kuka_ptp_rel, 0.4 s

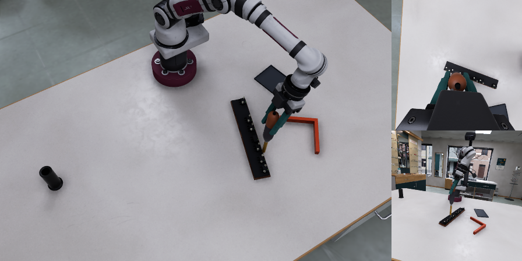R joints -16 44 60 -50 100 82, 485 59 221, -2 -33 -94, -100 6 0, 32. Camera 888 -409 1184, -44 25 -86, 50 86 -1

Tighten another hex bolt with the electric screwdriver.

GRIP(0.2)
